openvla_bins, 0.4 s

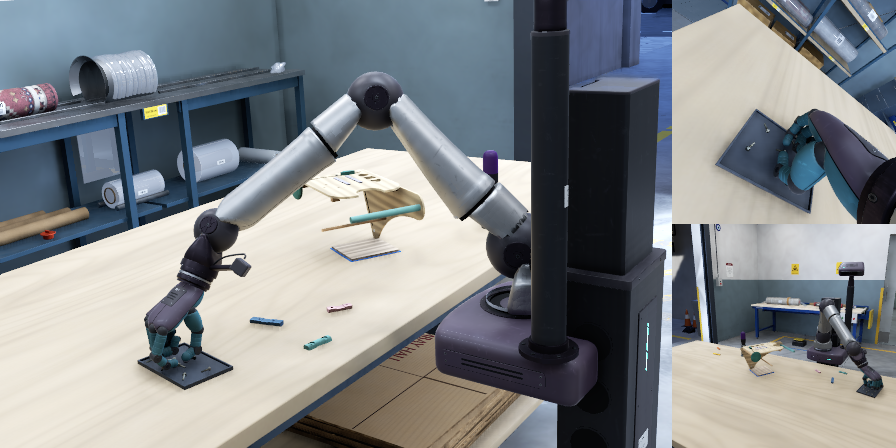R -262 239 1433, 7 96 28, -73 24 -64, 2, tips 18 35 106, 19 59 108, 7 43 74, -10 40 66, -21 39 60. Base. Camera 622, -6 -96 -28

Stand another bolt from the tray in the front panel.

129 132 128 128 128 128 4 128 128 128 128 128 128 128 128 128 128 128 128 128 128 128 128 128 128
